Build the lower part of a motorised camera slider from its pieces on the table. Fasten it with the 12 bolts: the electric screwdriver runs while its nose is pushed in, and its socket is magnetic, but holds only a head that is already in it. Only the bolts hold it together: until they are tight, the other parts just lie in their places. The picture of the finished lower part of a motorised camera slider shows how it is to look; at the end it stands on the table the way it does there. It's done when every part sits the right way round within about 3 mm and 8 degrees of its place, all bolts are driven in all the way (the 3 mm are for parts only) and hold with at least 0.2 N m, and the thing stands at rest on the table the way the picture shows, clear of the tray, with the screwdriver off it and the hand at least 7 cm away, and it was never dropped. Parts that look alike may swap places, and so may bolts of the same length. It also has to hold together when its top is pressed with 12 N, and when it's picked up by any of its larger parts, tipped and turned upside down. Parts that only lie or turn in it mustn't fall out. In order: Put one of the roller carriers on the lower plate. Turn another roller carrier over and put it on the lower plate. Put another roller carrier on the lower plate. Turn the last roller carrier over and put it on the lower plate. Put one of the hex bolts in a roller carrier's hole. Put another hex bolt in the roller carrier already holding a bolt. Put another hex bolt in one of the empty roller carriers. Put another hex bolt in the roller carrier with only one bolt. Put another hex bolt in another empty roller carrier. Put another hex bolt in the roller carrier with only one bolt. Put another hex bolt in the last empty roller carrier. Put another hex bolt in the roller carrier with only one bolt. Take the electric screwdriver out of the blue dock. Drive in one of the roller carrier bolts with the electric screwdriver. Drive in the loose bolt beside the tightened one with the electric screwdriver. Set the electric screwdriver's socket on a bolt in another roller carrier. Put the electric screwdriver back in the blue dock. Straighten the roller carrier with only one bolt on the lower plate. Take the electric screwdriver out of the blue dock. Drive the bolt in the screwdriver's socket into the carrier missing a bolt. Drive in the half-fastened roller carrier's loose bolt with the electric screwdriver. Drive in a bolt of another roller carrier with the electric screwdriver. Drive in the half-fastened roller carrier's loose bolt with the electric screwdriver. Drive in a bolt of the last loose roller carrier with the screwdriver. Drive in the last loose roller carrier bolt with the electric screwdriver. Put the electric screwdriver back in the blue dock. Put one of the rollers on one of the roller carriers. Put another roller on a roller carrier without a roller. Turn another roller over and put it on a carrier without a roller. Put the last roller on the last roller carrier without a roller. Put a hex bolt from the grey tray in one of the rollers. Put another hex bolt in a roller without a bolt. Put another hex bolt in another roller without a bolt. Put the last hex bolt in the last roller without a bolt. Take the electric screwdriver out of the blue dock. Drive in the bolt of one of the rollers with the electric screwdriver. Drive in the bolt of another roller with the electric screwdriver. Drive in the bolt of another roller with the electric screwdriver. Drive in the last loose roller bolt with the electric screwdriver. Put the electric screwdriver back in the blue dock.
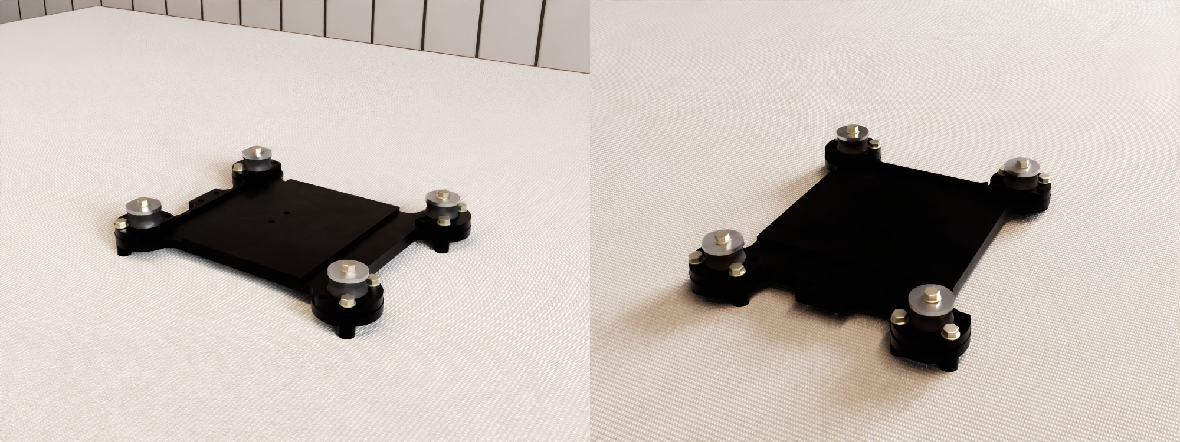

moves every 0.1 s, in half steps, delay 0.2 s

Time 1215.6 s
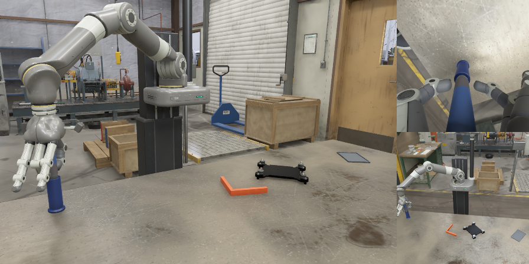C513 R392577453500600502502502400043t500466658i530625657m500532660r470625657e429459529

Rm500495500
Rt500503500m500495500
Rt500498500m500495500
Rt500497500m500495500
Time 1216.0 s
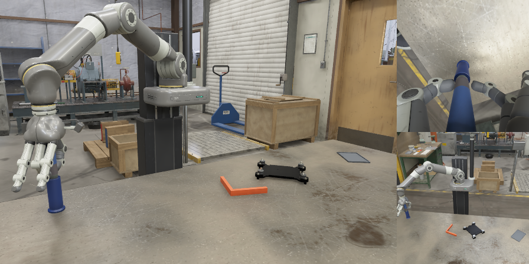C513 R392577453500600502502502400032t500471658i530625657m500527660r470625657e429459529

Rm500495500
Rm500495500
Rt500504499i500499501m500496498r500499500
Rt500510497i500493506m500488494r500496503
Rt500515494m500480488r500493506
